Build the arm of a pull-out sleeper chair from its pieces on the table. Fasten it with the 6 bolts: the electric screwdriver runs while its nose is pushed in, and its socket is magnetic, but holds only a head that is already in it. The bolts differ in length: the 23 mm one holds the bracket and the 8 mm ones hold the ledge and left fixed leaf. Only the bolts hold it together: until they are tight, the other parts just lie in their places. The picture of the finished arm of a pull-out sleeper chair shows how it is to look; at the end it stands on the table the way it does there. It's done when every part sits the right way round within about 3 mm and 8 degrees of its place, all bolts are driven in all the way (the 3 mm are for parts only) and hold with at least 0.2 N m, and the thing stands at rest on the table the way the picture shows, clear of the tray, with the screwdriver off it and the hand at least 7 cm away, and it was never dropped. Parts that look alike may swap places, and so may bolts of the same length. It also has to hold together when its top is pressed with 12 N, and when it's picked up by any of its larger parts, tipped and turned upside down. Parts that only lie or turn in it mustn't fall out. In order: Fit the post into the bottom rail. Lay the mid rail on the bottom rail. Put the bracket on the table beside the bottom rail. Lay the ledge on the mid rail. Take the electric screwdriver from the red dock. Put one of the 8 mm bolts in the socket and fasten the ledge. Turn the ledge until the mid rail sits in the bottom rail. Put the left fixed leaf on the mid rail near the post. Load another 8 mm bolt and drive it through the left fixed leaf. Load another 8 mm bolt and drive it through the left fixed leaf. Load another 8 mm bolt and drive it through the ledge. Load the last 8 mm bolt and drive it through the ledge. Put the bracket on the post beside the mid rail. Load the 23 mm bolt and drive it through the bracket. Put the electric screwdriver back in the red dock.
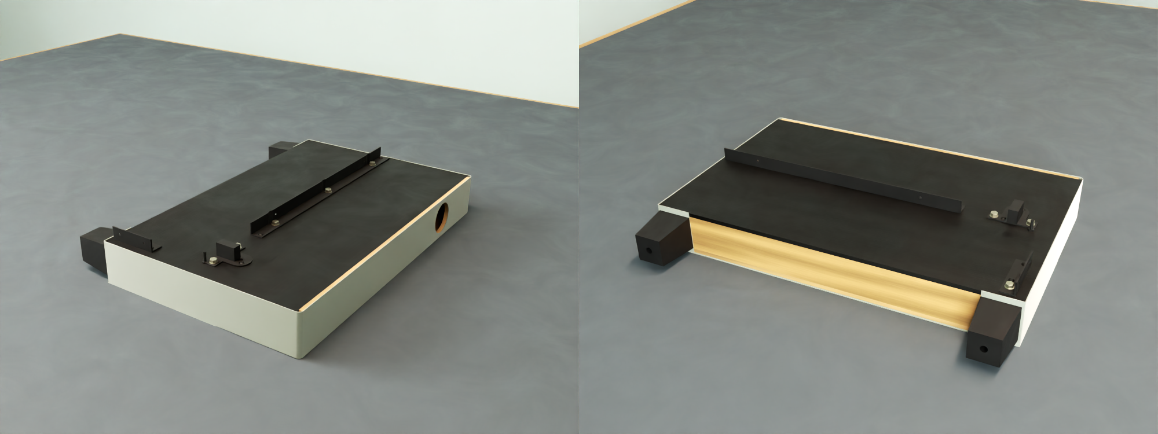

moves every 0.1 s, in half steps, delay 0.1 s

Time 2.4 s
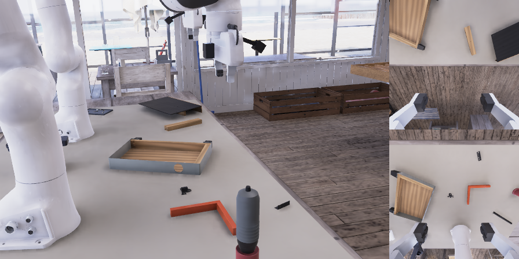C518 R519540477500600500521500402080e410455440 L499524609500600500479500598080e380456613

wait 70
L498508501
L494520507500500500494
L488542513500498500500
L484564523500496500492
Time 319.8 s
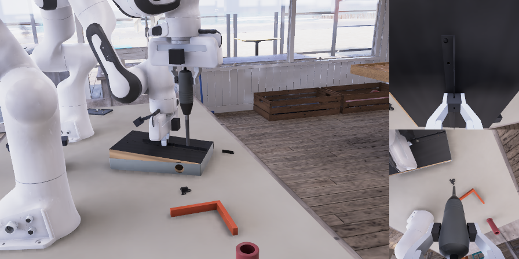C518 R494543480500600500589500455037e391458427 L473606536500600500525500597000e394475567

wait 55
L502500501
hold
L500498500499500502500
L500496500
L500494500499500504500
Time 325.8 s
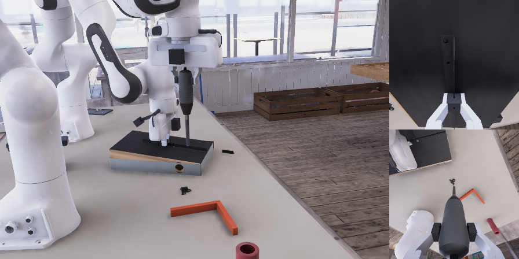C518 R494543480500600500589500455037e391458427 L473606536500600500525500597000e394475567

L500492500500500506500
L500492500
L500494500501500504500
L500494500499500504500
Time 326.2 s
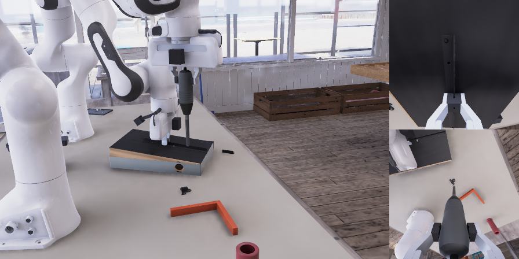C518 R494543480500600500589500455037e391458427 L473605536498600500525501597000e395475567

L500494500499500504500
L498494499
L498496499497500503500
L498496499
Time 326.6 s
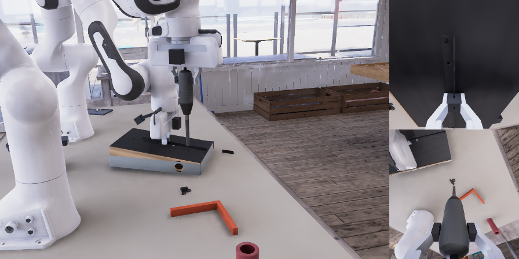C518 R494543480500600500589500455037e391458427 L473604536496600500525501597000e395475568

L499496502496500501500
hold
L500494500499500502500
hold
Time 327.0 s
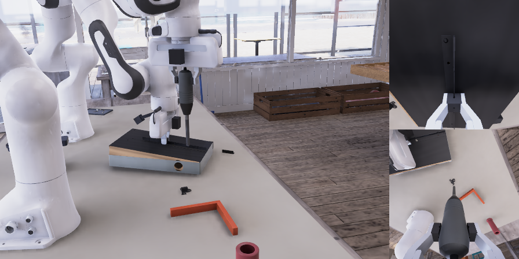C518 R494543480500600500589500455037e391458427 L473604536496600497525504597000e395474569

L500494500504500501500
L500494500504500499500
L501494498504500499500
L501494498504500499500
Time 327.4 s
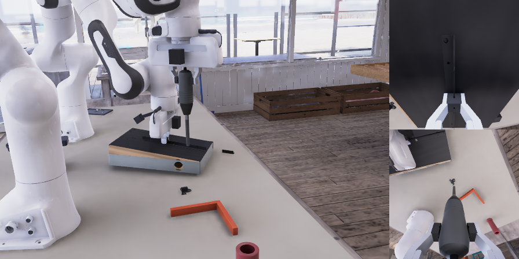C518 R494543480500600500589500455037e391458427 L473604536496600500525501597000e395474568

hold
hold
L500496500
L500494500498500499500
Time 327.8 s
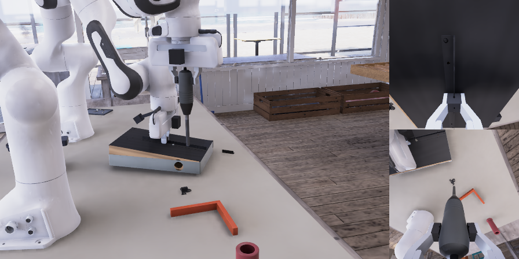C518 R494543480500600500589500455037e391458427 L473603536497600501525499597000e394474568

L500494500496500501500
L500494500
hold
hold
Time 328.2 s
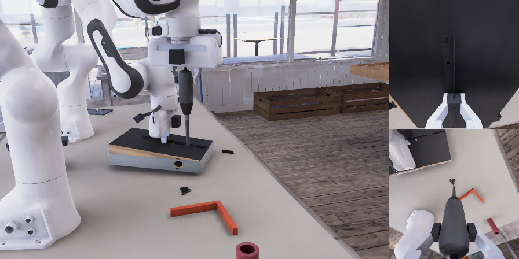C518 R494543480500600500589500455037e391458427 L473603536497600499525501597000e394474569

hold
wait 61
L499498502
L499500502501500498500
hold
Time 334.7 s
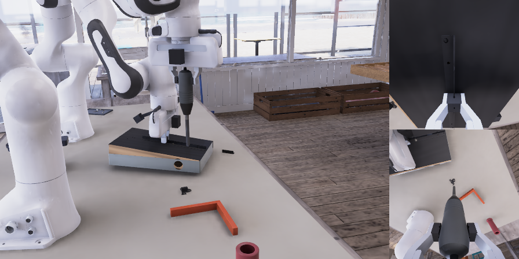C518 R494543480500600500589500455037e391458427 L472603536497600499525501597000e394474569

L501500498501500498500
L502500501501500496500
L500500500
L500498500501500498500
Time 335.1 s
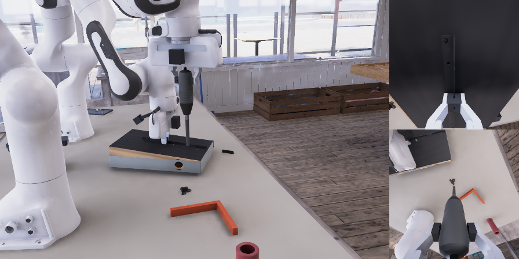C518 R494543480500600500589500455037e391458427 L473604536499600500525500597000e394474568

L501498498501500498500
L500500500501500498500
L500500500501500498500
L500500500501500498500
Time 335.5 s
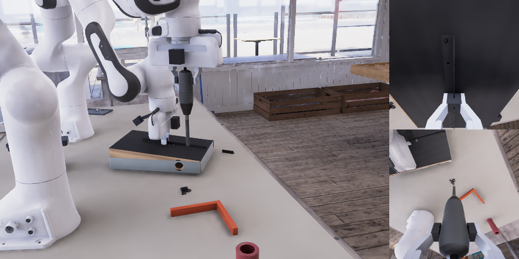C518 R494543480500600500589500455037e391458427 L473604536501600500525500597000e394474568

L500500500501502496500
hold
hold
hold
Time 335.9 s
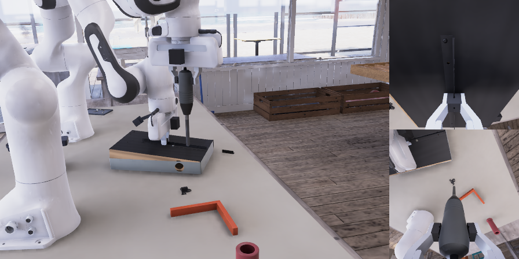C518 R494543480500600500589500455037e391458427 L473605536502600501525499597000e394474567

hold
hold
L500498500499500498500
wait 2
L499498502498502499500
hold
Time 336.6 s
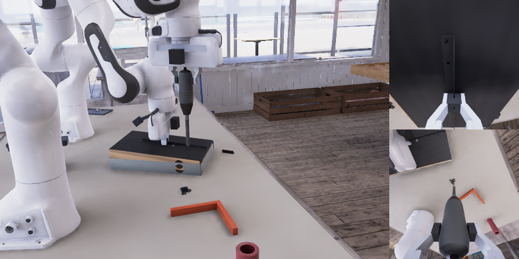C518 R494543480500600500589500455037e391458427 L473605536502600500525499597000e394474567

L501498502498500499500
L502498501498500499500
hold
L499498502
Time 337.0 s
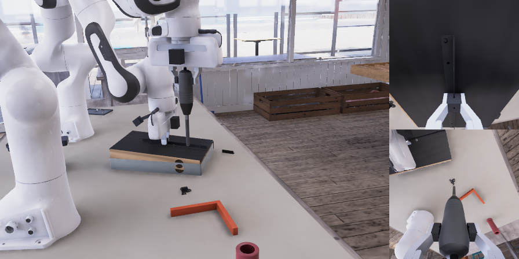C518 R494543480500600500589500455037e391458427 L473604536503600499525500597000e394474568

L499496502498502501500
hold
hold
L500498500498500499500
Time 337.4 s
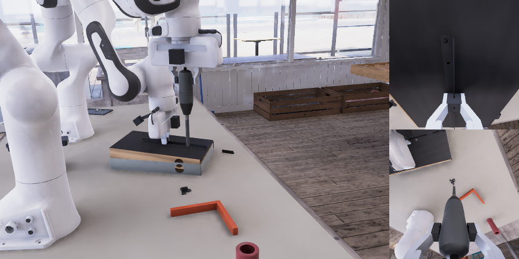C518 R494543480500600500589500455037e391458427 L473604536502600498525502597000e394474569

hold
hold
L500500500
hold
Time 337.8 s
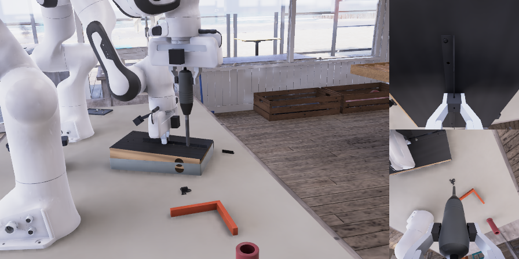C518 R494543480500600500589500455037e391458427 L473604536502600497525502597000e394473569

hold
hold
L500498500
hold
L500496500502500501500
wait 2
L498500499
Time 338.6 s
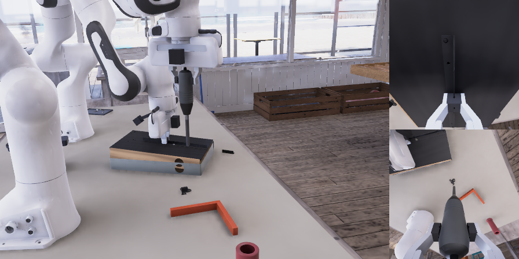C518 R494543480500600500589500455037e391458427 L473604536502600498525502597000e394473569

hold
L500502500502500501500
L501502498
L501500498502500499500
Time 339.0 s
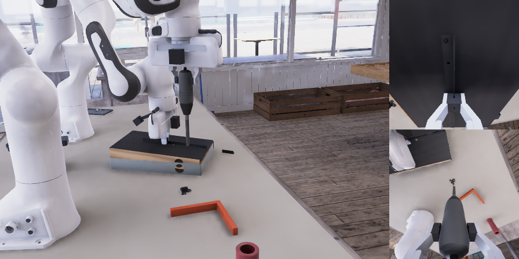C518 R494543480500600500589500455037e391458427 L473604536502600499525501597000e394474569

hold
L498500499
hold
hold
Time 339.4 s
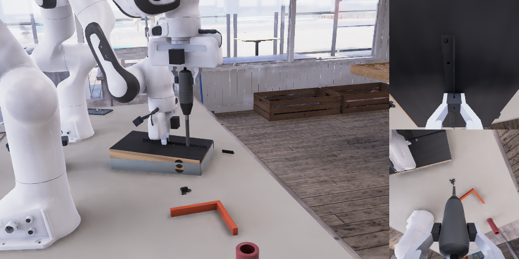C518 R494543480500600500589500455037e391458427 L473605536503600499525500597000e394474568

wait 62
L500498500
L500498500498500499500
L501496502
L501496502498500499500
hold
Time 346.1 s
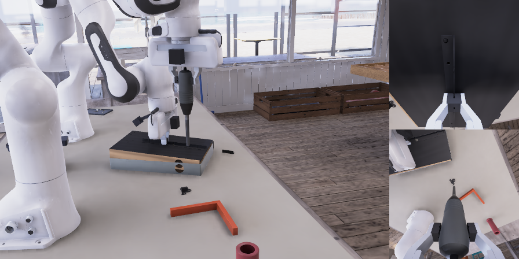C518 R494543480500600500589500455037e391458427 L473604536503600499525501597000e394474568

L500498500498500499500
L500498500
L500496500498500499500
hold
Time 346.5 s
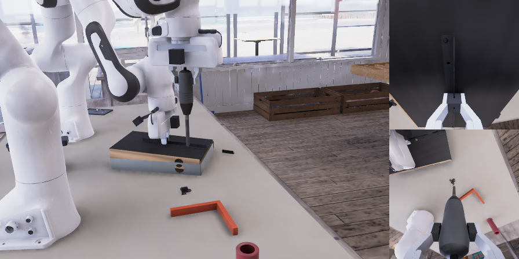C518 R494543480500600500589500455037e391458427 L473604536503600498525502597000e394473569

L500498500498500499500
L500498500
hold
L500496500501500498500
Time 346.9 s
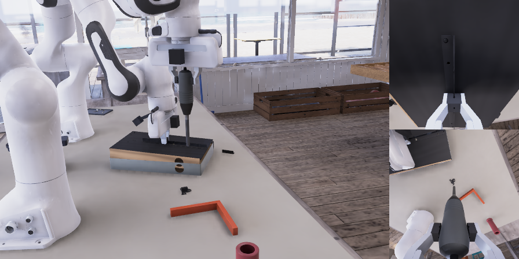C518 R494543480500600500589500455037e391458427 L473604536504600497525502597000e394473569

hold
L500496500501500498500
L500496500502500499500
hold
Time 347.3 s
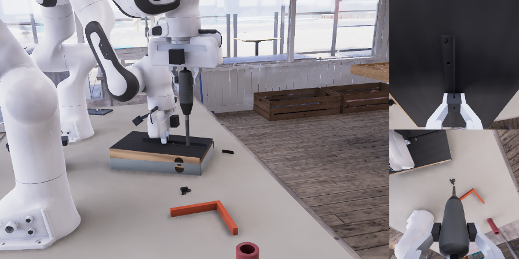C518 R494543480500600500589500455037e391458427 L473604536505600497525502597000e394473569

hold
L500498500501500498500
hold
L500496500498500499500
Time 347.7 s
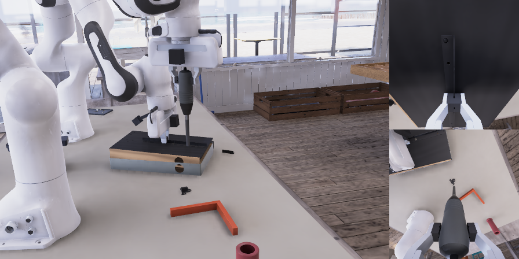C518 R494543480500600500589500455037e391458427 L473603536505600498525501597000e393473569

hold
L500496500498500499500
L500498500499500498500
hold
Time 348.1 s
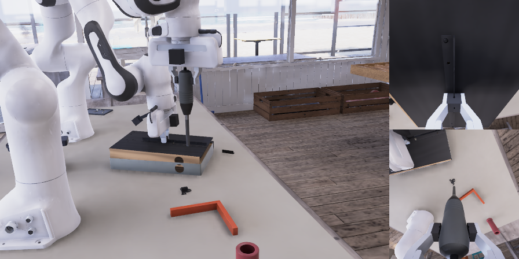C518 R494543480500600500589500455037e391458427 L473603536506600497525501597000e393473570

L500498500498500499500
L500496500
hold
L500496500501500498500
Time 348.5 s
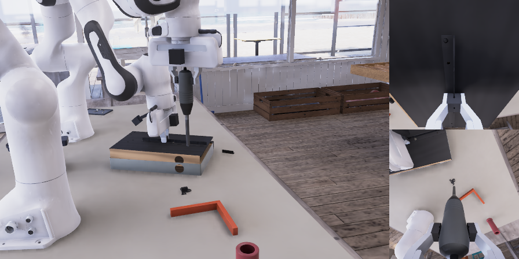C518 R494543480500600500589500455037e391458427 L473603536507600496525502597000e393472570

hold
L500496500501500496500
L500496500
L501494498
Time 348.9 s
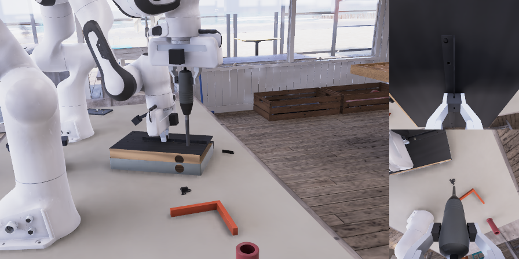C518 R494543480500600500589500455037e391458427 L473602536508600496525502597000e393472570

L501494498501502498500
hold
L500498500502500499500
L500498500
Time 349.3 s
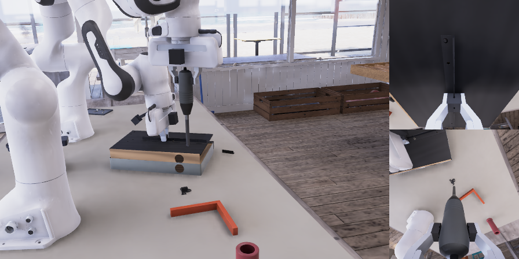C518 R494543480500600500589500455037e391458427 L473602536510599497525500597000e392472570

L500498500500500500500
hold
hold
hold
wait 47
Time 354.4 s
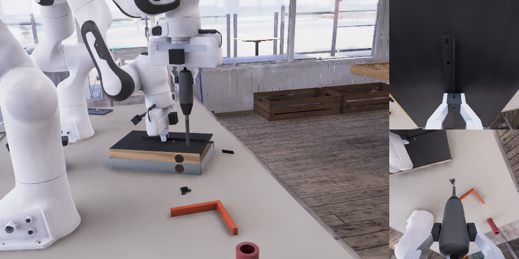C518 R494543480500600500589500455037e391458427 L473601536510599498525500597000e392472570

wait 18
L502498501
hold
L502498499
L502500499501500498500
hold
L500502500501500498500
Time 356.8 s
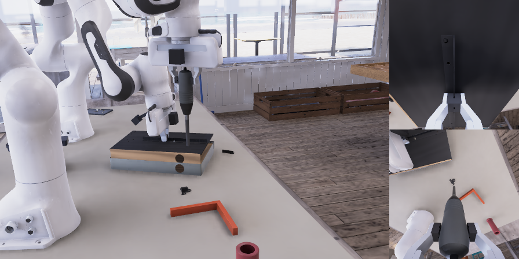C518 R494543480500600500589500455037e391458427 L473602536510599498525500597000e392472570

L500502500499500496500
L500502500
hold
L502500501
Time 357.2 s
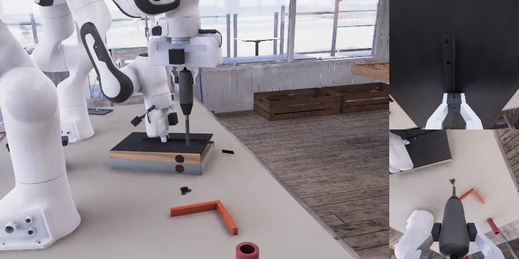C518 R494543480500600500589500455037e391458427 L473602536512599498525499597000e392472569

L502502501
hold
L501500498501502498500
hold
hold
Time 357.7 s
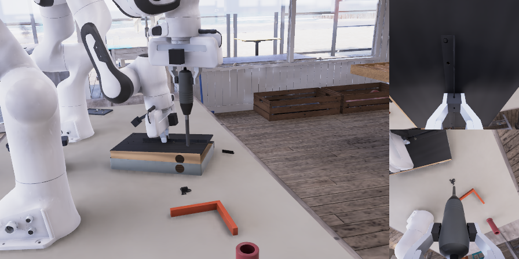C518 R494543480500600500589500455037e391458427 L473603536512599498525499597000e392473569

L500498500500500500500
hold
hold
hold
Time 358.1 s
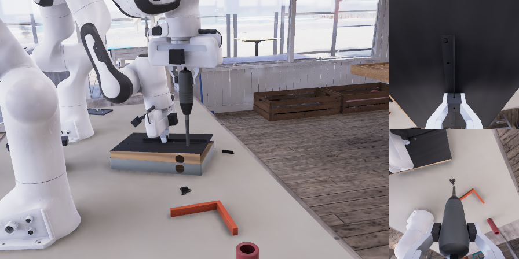C518 R494543480500600500589500455037e391458427 L473603536513599498525499597000e392473569

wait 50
L498500499
L496498499
L494498500501502502500
hold
hold
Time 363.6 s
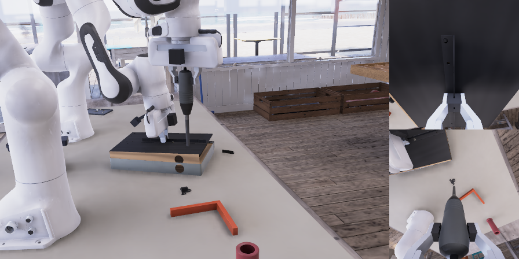C518 R494543480500600500589500455037e391458427 L472603536512599498526499597000e392472569

L496500499
L496502499501500502500
hold
L500504500501500502500
L500504500
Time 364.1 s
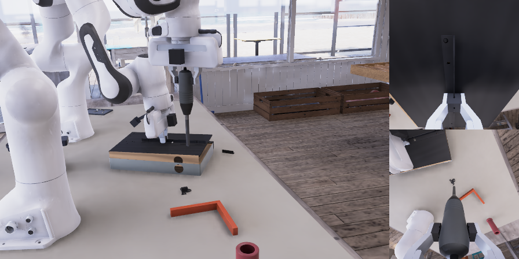C518 R494543480500600500589500455037e391458427 L472603536511599499525498597000e391473569

L500504500
L500502500499500502500
L500504500
hold
